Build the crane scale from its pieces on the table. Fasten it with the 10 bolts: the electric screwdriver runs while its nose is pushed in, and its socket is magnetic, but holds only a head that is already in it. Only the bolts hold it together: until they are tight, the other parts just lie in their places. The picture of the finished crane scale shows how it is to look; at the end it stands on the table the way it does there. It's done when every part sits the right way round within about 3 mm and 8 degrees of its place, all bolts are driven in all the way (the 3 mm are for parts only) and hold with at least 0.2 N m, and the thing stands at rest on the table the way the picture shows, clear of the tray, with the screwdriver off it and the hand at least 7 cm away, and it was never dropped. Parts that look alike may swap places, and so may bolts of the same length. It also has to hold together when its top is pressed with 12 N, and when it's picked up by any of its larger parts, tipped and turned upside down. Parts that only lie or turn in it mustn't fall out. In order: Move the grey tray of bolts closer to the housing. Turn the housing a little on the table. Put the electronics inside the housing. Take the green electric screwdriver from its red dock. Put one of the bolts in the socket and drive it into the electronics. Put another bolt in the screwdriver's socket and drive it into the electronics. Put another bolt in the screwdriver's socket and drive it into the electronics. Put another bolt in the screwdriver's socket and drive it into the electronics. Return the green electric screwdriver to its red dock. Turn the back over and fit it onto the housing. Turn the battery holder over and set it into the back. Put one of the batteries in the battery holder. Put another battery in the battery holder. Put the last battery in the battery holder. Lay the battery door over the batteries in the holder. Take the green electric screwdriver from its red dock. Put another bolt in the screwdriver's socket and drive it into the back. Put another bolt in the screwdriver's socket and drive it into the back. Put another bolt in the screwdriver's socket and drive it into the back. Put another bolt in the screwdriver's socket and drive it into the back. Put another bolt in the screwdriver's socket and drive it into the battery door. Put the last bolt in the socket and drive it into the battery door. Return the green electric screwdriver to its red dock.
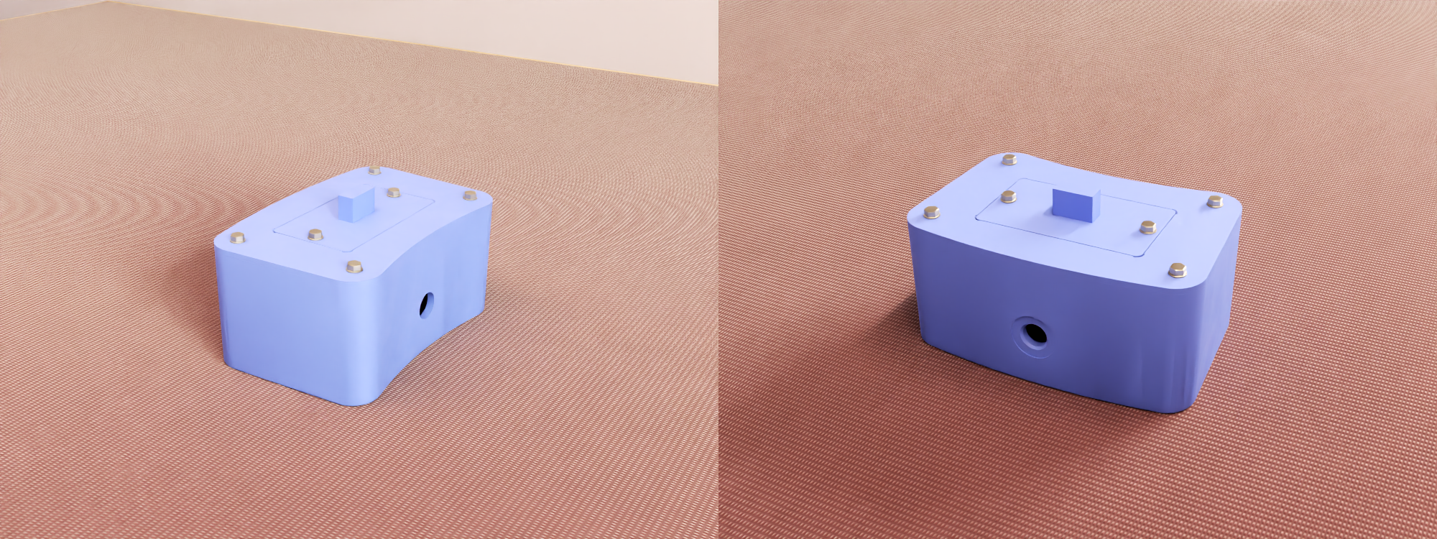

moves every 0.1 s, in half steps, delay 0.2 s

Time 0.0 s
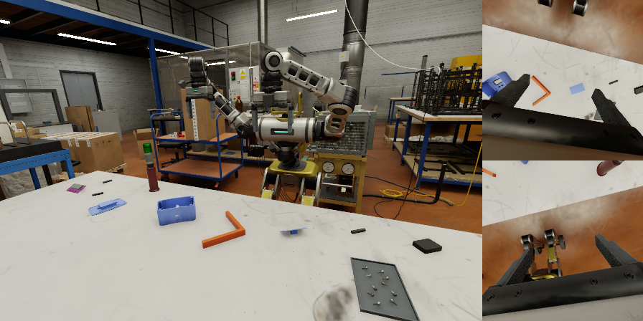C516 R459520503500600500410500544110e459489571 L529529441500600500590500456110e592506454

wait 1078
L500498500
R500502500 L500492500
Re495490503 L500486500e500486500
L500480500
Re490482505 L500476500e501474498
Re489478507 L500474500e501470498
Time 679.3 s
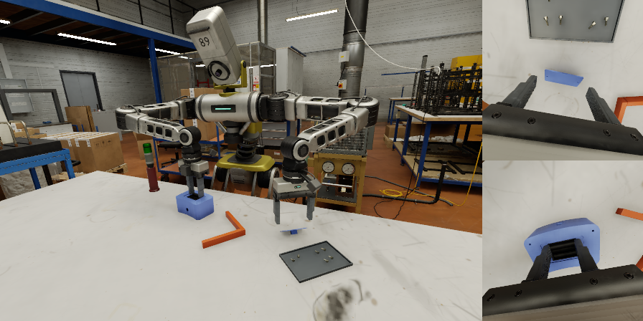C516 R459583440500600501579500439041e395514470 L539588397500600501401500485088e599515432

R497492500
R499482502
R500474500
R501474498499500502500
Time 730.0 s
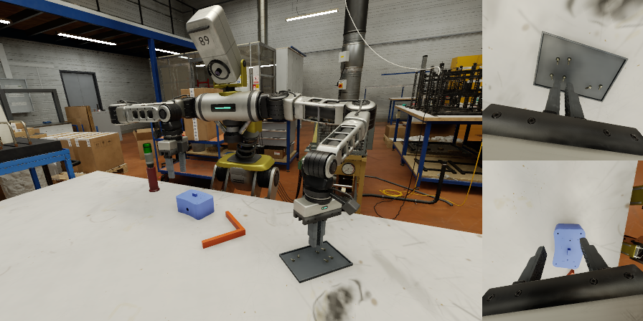C516 R439561444500600500524501597059e379508488 L548593376500600500407500463009e595517427

R425452536502446501500
R427454540502446501500
R433456548502446501500
R441458554502446501500
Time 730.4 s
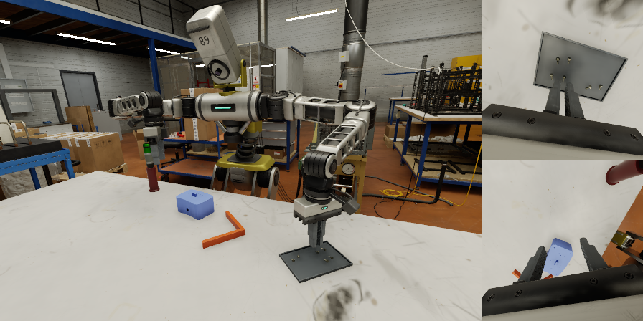C516 R422550452500600499484501599059e371505505 L548593376500600500407500463009e595517427

R447462562500446500500
R452466572500446500500
R457470582502446501500
R461472585502446501500
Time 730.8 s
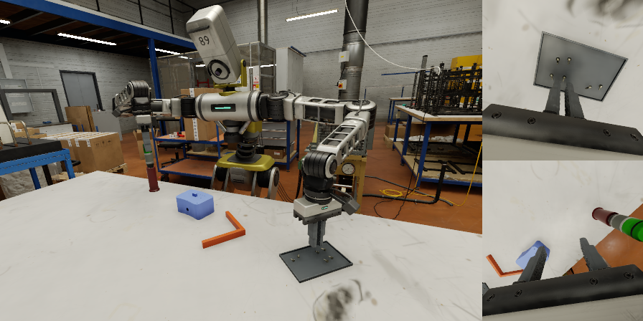C516 R410541464500600499447501585059e367504524 L548593376500600500407500463009e595517427

R466474586502446501500
R470478585503448500500
R476490569503458500500
R480504548502470501500
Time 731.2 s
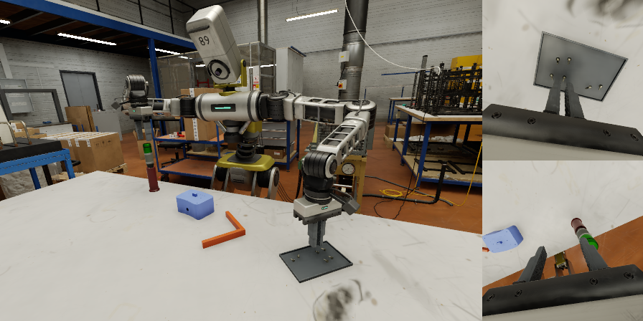C516 R402535483500600499418500557059e369505545 L548593376500600500407500463009e595517427

R488514527502484501500
R495516512
R500510503
R500504500
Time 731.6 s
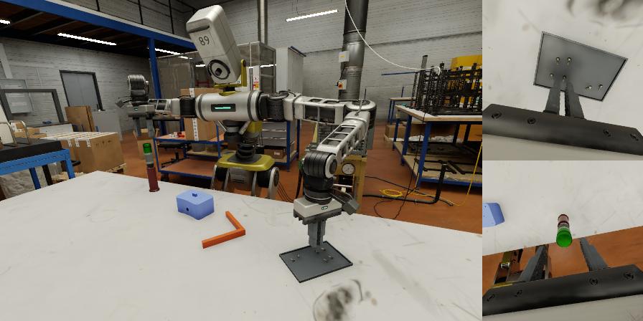C516 R398536492499600500409500541059e372506555 L548593376500600500407500463009e595517427

hold
hold
hold
hold
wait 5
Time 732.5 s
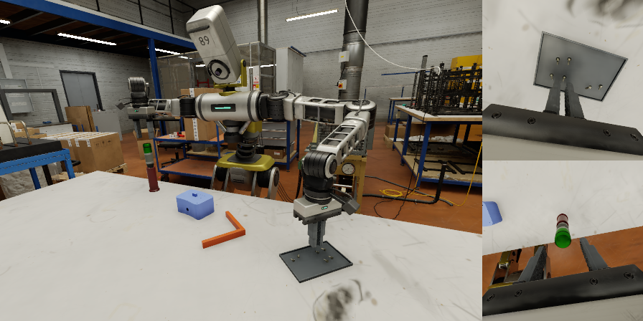C516 R398537492499600500409499541059e372506555 L548593376500600500407500463009e595517427

R500504500
R502512501
R499526502
R499538502
R499550502
R500558503
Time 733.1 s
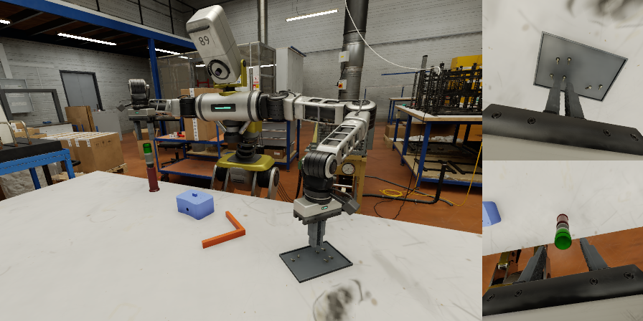C516 R398541492499600500409499541059e373507557 L548593376500600500407500463009e595517427

R500562503
R500562500
R501552498
R501540498
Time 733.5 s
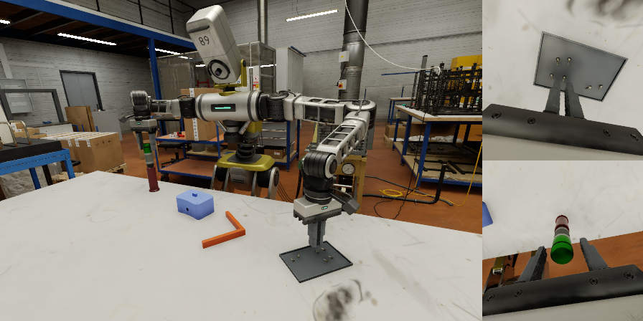C516 R398554493499600500409499541059e375508560 L548593376500600500407500463009e595517427

R500526500
R499514502
R500506500
hold
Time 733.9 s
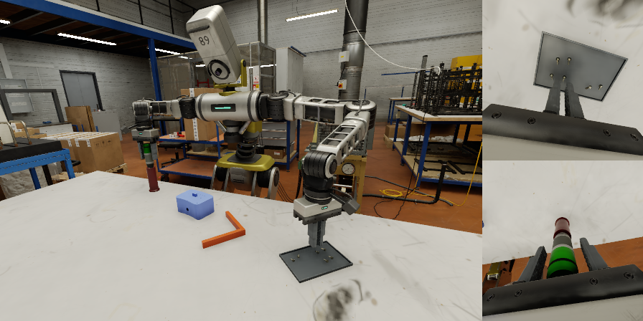C516 R398562492499600500409499541059e375508561 L548593376500600500407500463009e595517427

hold
R500500500500500500460
R500500500500500500460
R500500500500500500460
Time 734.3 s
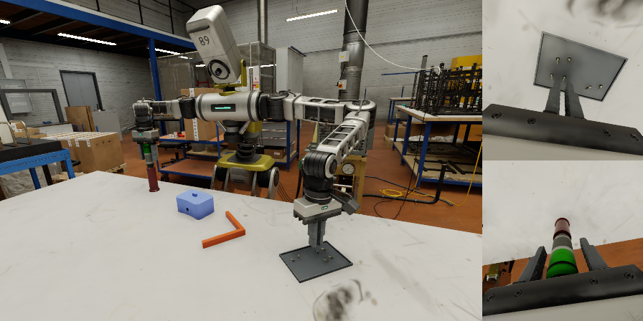C516 R398562492499600500409499541059e375508561 L548593376500600500407500463009e595517427

R499500502500500500490
R499500502500500500490
R499500502500500500490
hold
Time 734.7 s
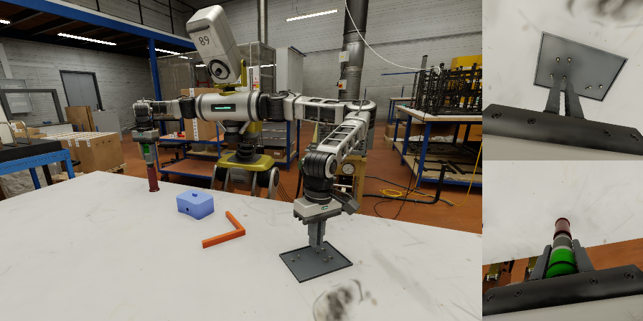C516 R399562492500600500409500541034e375508561 L548593376500600500407500463009e595517427

hold
hold
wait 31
L499504502500502500500
L500508503500504500500
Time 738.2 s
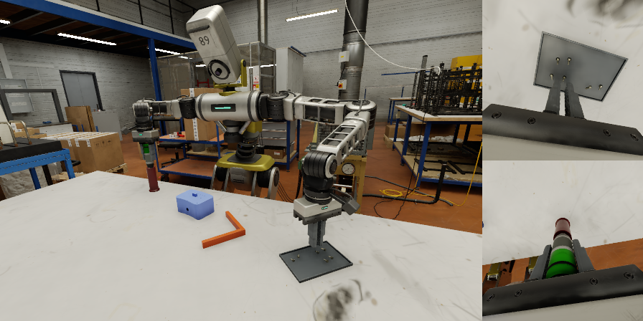C516 R399562492500600499409500541034e375508561 L548593376500600500407500463009e595517427

L499512504500508500500
L499516504500510500500
L499516502
L500516500500504500500
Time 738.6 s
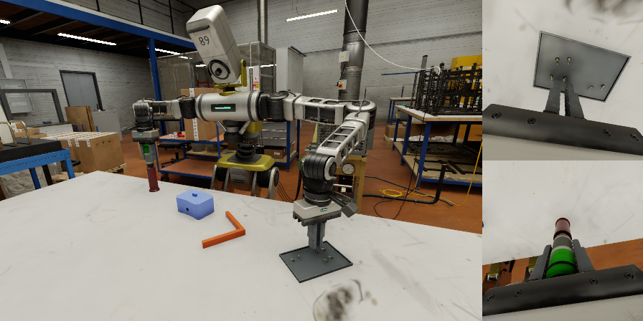C516 R399562492500600499409500541034e375508561 L548595377500600500405500468009e594517427

L499512502
L499508502
hold
hold
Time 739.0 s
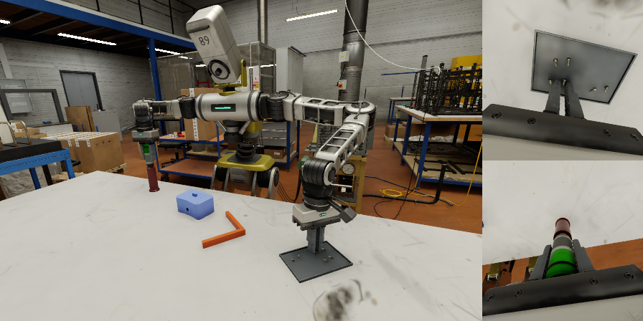C516 R399562492500600499409500541034e375508561 L548598377500600500405500470009e594518426

L500500500500500500491
hold
hold
hold
hold
